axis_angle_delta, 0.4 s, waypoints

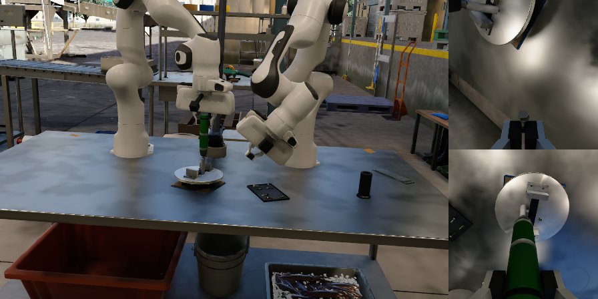R 418 -7 999, -1 -1 -100, -26 -97 1, 30. L 500 157 913, -1 -62 -78, -17 77 -61, 3. Camera 1883 149 1309, -96 -6 -27, -7 100 4

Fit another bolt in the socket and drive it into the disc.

right position: -0.1 -0.1 -0.4; rotation: 0.94 0.29 -0.19 0.2; gripper: 0.0
left position: -2.8 -1.7 0.1; rotation: -0.47 0.65 0.59 35.8; gripper: 0.0
